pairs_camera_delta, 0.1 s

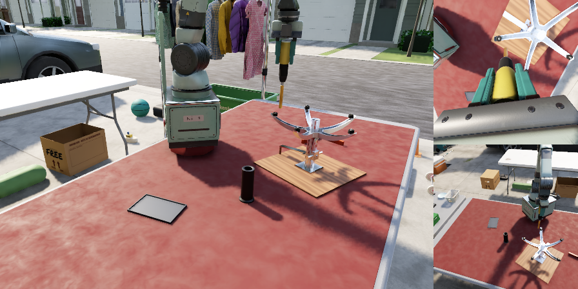R 227 -282 1042, 0 92 40, 97 10 -23, 34. Camera 548, 1 -92 -40

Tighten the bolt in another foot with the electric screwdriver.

position x=+12 y=+12 z=-50 rotation rx=+0.3 ry=-5.1 rz=-2.4 grip=-34
